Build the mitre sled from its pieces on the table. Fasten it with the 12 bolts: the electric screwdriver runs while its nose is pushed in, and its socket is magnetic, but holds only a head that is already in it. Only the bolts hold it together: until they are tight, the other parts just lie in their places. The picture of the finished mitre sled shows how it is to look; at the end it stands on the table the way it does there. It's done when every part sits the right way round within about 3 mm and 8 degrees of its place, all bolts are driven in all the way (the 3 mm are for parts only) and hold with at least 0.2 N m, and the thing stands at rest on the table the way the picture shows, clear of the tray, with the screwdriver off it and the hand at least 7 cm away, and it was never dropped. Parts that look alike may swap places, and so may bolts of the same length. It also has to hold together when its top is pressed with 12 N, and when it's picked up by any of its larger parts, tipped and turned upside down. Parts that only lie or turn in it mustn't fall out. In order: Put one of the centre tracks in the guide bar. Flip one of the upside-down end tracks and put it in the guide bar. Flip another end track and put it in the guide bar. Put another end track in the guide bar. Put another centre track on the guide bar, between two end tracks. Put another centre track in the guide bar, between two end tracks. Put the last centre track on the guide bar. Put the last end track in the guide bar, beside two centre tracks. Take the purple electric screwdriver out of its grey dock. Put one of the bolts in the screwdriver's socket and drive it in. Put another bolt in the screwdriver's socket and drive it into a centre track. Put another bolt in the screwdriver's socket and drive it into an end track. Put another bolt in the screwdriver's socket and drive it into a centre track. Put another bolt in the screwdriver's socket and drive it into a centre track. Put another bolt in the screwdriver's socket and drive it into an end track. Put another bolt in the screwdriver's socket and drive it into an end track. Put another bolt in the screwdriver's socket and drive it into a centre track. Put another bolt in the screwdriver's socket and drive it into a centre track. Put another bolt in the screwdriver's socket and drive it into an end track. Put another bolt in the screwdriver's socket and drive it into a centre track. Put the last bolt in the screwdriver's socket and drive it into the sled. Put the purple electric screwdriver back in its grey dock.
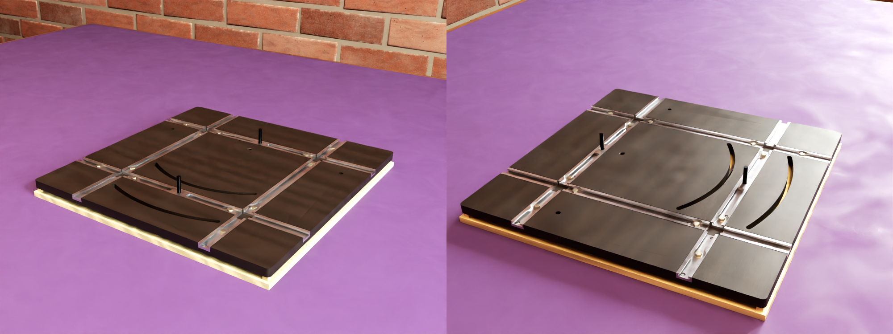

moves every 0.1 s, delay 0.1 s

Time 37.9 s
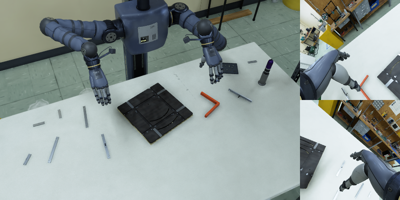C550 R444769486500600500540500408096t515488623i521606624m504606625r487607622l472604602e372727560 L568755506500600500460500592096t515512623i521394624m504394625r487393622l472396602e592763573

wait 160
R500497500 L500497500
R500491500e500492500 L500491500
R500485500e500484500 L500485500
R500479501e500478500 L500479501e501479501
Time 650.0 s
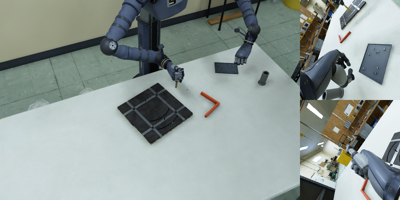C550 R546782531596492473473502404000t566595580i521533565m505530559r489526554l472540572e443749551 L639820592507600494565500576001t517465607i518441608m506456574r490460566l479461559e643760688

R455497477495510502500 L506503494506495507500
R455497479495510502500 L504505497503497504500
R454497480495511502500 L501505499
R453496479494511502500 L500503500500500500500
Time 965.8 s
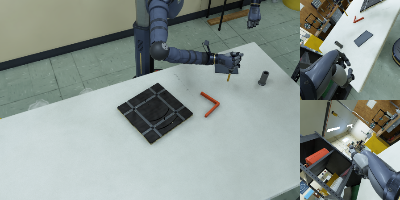C550 R626761550593486533529479407000t554600578i522535562m506531559r489527554l473539571e513739528 L662801660500600500514500599001t518465606i518441608m506456574r490460566l479461559e615770738

R543499522499492501500
R545498523499491501500
R544497523500491501500e539505508
R543497523500492501500
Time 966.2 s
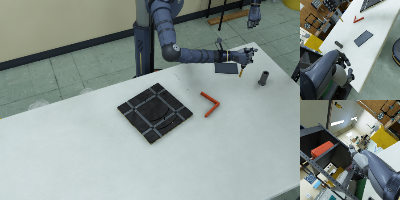C550 R645761560588486545542479411000t554600578i522535562m506531559r489527554l473539571e529743531 L662801660500600500514500599001t518465606i518441608m506456574r490460566l479461559e615770738

R543497522499492501500
R543498522499491501500
R543499522500491501500e538502516
R543499522500492501500
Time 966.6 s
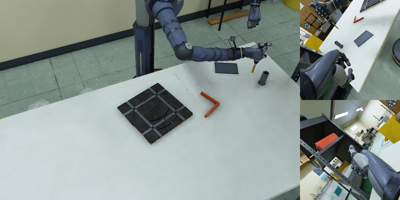C550 R664760571582486556553479418000t554600578i522535562m506531559r489527554l473539571e545746537 L662801660500600500514500599001t518465606i518441608m506456574r490460566l479461559e615770738

R543498521499492501500
R541499520499492501500e536500523
R533502517500494501500
R524506512500496501500
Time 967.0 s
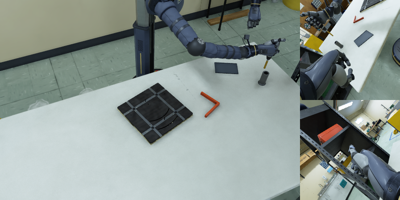C550 R681760580574486565562479425000t554600578i522535562m506531559r489527554l473539571e560746547 L662801660500600500514500599001t518465606i518441608m506456574r490460566l479461559e615769738

R513509506
R504507501499499501500
R500504499
hold
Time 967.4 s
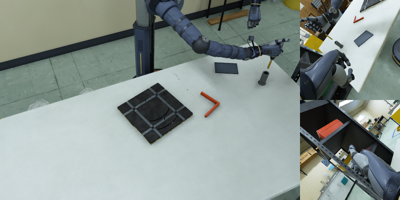C550 R684763581573487567564479426000t554600578i522535562m506531559r489527554l473539571e564748550 L662801660500600500514500599001t518465606i518441608m506456574r490460566l479461559e615769738

hold
hold
hold
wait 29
R500501501
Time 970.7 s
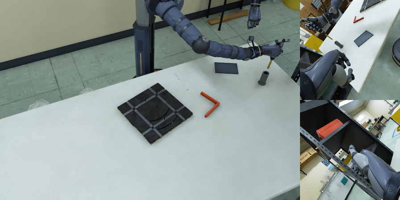C550 R684763581573487567564479426000t554600578i522535562m506531559r489527554l473539571e564748550 L662801660500600500514500599001t518465606i518441608m506456574r490460566l479461559e615769738

R501504501
R500510501
R500516500
R500521500e506508509
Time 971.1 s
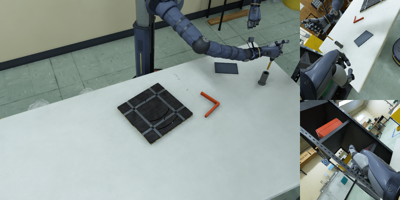C550 R685768582573487567564479426000t554600578i522535562m506531559r489527554l473539571e565750552 L662801660500600500514500599001t518465606i518441608m506456574r490460566l479461559e615769738

R501524500
R501526500
R500529499
R500530499
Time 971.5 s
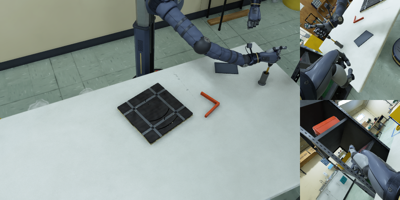C550 R685779581573487567564479426000t554600578i522535562m506531559r489527554l473539571e567755558 L662801660500600500514500599001t518465606i518441608m506456574r490460566l479461559e615769738

R500529500
R500522501
R500515501
R500507501
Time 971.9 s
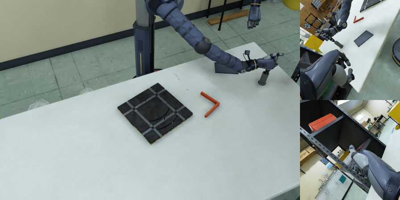C550 R685789582573487567564479426000t554600578i522535562m506531559r489527554l473539571e569761566 L662801660500600500514500599001t518465606i518441608m506456574r490460566l479461559e615769738

hold
hold
hold
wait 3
R500501500
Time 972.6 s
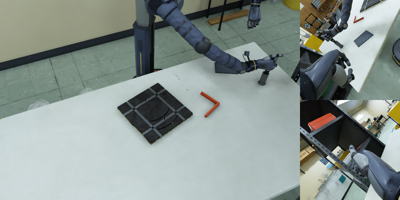C550 R685790582573487567564479426000t554600578i522535562m506531559r489527554l473539571e570762566 L662801660500600500514500599001t518465606i518441608m506456574r490460566l479461559e615769738

R500503501
R499504501
R499503500
R500503500
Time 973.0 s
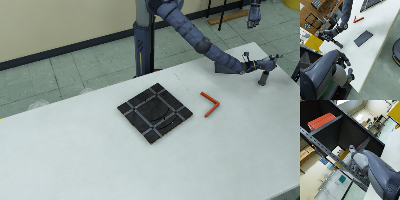C550 R685792582573487567564479426000t554600578i522535562m506531559r489527554l473539571e570762567 L662801660500600500514500599001t518465606i518441608m506456574r490460566l479461559e615769738

R500504501
R500504500
R500504500
R500503500
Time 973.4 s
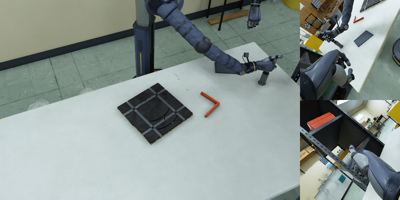C550 R685794582573487567564480426000t554600578i522535562m506531559r489527554l473539571e570764569 L662801660500600500514500599001t518465606i518441608m506456574r490460566l479461559e615769738

R500503499
hold
R501501500i500501499
R500500500500500500500
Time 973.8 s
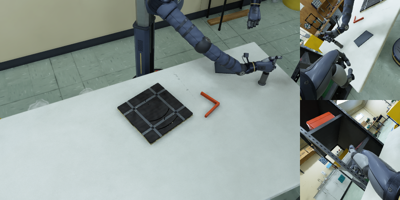C550 R685794582573487567564480426000t554600578i522535562m506531559r489527553l473539571e571764570 L662801661500600500514500599001t518465606i518441608m506456574r490460566l479461559e615769738

R500500500
hold
hold
hold
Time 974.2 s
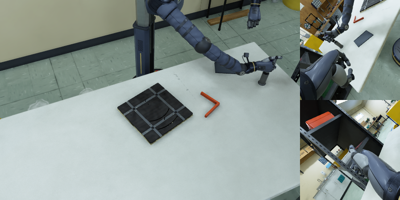C550 R685794582574488567564480426000t554600578i522535562m506531559r489527553l473539571e570764569 L662801660500600500514500599001t518465606i518441608m506456574r490460566l479461559e615769738

hold
Ri500500498m500501497l500500498
Rt502499501i499498513m500499502
Rt506496503i499520549m499504538r501498519l500501503
Rt511492506i504574556m499546568r500520557l498516524
R500500500t511491506i511605523m500608550r495573567l489554531
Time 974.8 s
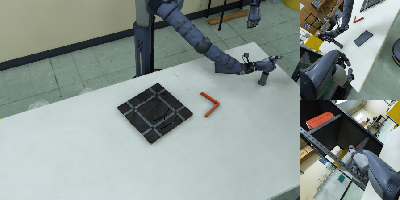C550 R685794582574488567564480426000t558598579i521539594m505528580r489524563l473539574e570764569 L662801660500600500514500599001t518465606i518441608m506456574r490460566l479461559e615769738

Rt509493504i513593484m501621504r487622520l480578509
R500500501500500499500t506495502m501583473l481565490
Rm500530477l489533481
Ri501503495m500507491r498514485l496509490
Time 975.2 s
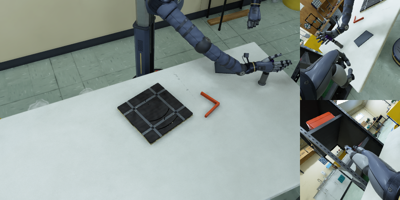C550 R685794582573487567564479426044t568589584i534644596m506652605r478641602l453617590e571764570 L662801660500600500514500599001t518465606i518441608m506456574r490460566l479461559e615769738

R500500500t500499501m500505494l499504495
R499500497t499499502l498505494
R498500493501500499500m500504495
R495499485t500500501
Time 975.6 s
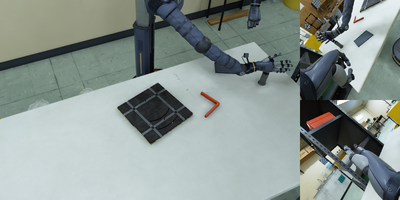C550 R685794581573487567564479426047t569588586i534644596m506656599r477648593l451623584e570764570 L662801660500600500514500599001t518465606i518441608m506456574r490460566l479461559e615769738

R492498478
R490492469
R490488466l500501499
R492489472
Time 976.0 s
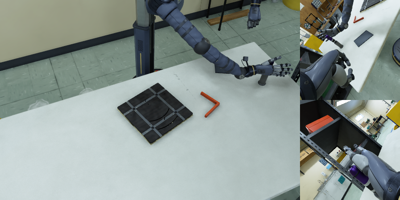C550 R682792570573486567564479426048t569588587i534644596m506657598r477648593l451623583e567762563 L662801660500600500514500599001t518465606i518441608m506456574r490460566l479461559e615769738

R495492483
R498495492
hold
hold
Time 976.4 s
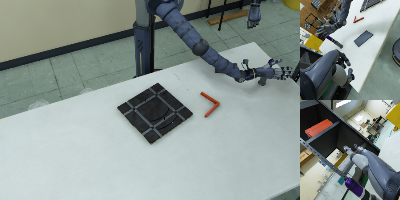C550 R680789563573486567564479426048t569588587i534644596m506657598r477648593l451624582e566760560 L662801660500600500514500599001t518465606i518441608m506456574r490460566l479461559e615769738

hold
hold
hold
hold
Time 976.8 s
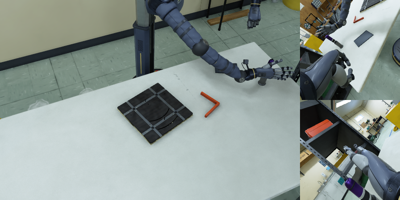C550 R680789563573486567564479426048t569588587i534644596m506657598r477648593l451624582e566760560 L662801660500600500514500599001t518465606i518441608m506456574r490460566l479461559e615769738

hold
hold
hold
hold
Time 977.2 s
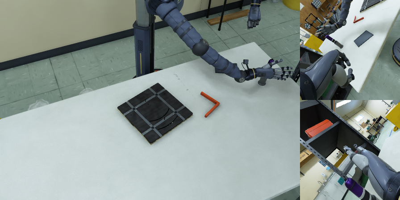C550 R680789563573486567564479426048t569588587i534644596m506657598r477648593l451624582e566760560 L662801660500600500514500599001t518465606i518441608m506456574r490460566l479461559e615769738

done
